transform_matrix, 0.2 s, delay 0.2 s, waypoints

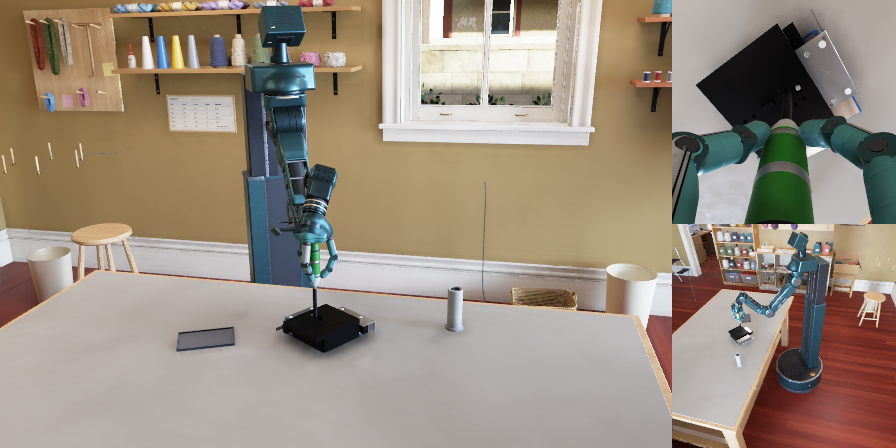R 572 -45 941, 2 -1 -100, -80 60 -2, 24, tips 0 -20 152, 18 11 152, -17 10 152. Base. Camera 2024 -388 1548, -92 25 -30, 28 96 -3
matrix: -0.605 -0.796 0.019 0.572 -0.796 0.605 -0.012 -0.045 -0.002 -0.023 -1.000 0.941; gripper: 0.024; thumb: 0.000 -0.020 0.152; index: 0.018 0.011 0.152; middle: -0.017 0.010 0.152
base: 0.000 0.000 0.000

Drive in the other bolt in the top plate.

matrix: -0.609 -0.792 0.022 0.572 -0.793 0.609 -0.009 -0.044 -0.007 -0.023 -1.000 0.935; gripper: 0.009; thumb: 0.001 0.009 0.136; index: -0.010 -0.016 0.129; middle: 0.008 -0.007 0.134
